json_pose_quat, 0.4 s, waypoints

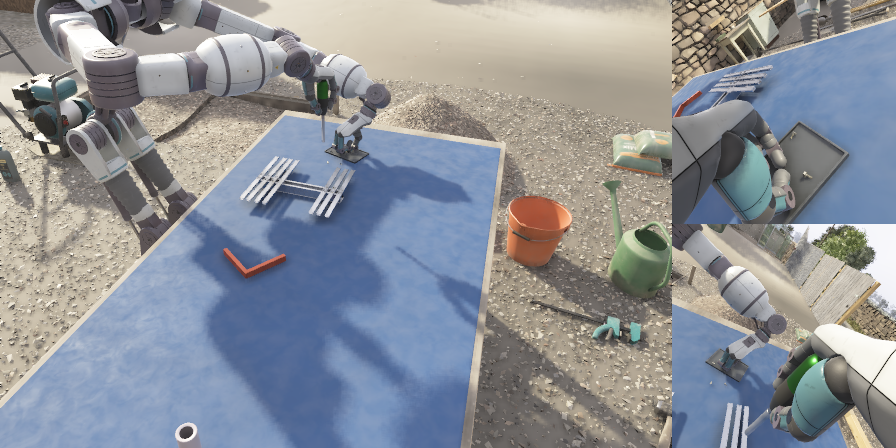R 744 -22 329, 9 18 -98, 32 93 20, 21, tips 21 36 153, 33 77 155, 8 77 154. L 734 291 2, -2 -3 -100, 63 78 -4, 0, tips 24 -46 133, 27 -70 135, 9 -55 93. Base. Camera 1231 -1426 968, -24 77 -59, 95 31 2
{"right": {"position": [0.744, -0.022, 0.329], "rotation": [0.028, 0.167, 0.981, 0.097], "gripper": 0.021, "thumb": [0.021, 0.036, 0.153], "index": [0.033, 0.077, 0.155], "middle": [0.008, 0.077, 0.154]}, "left": {"position": [0.734, 0.291, 0.002], "rotation": [0.005, -0.334, -0.942, 0.018], "gripper": 0.000, "thumb": [0.024, -0.046, 0.133], "index": [0.027, -0.070, 0.135], "middle": [0.009, -0.055, 0.093]}, "base": [0.000, 0.000, 0.000]}

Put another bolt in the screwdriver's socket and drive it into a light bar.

{"right": {"position": [0.744, -0.022, 0.330], "gripper": 0.005, "thumb": [0.024, 0.065, 0.143], "index": [0.031, 0.060, 0.149], "middle": [0.009, 0.066, 0.149]}, "left": {"position": [0.734, 0.291, 0.001], "thumb": [0.024, -0.048, 0.132], "index": [0.027, -0.068, 0.135], "middle": [0.009, -0.054, 0.090]}}
